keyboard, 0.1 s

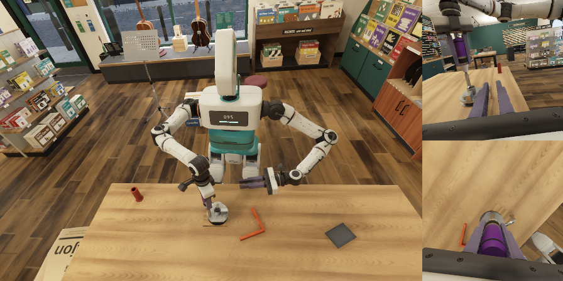R -101 806 470, 0 100 0, -43 0 90, 37. L 67 851 587, -99 12 1, 1 -2 100, 19. Base. Camera 1038, -7 67 74, 99 10 0

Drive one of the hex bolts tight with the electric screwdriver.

R> x10
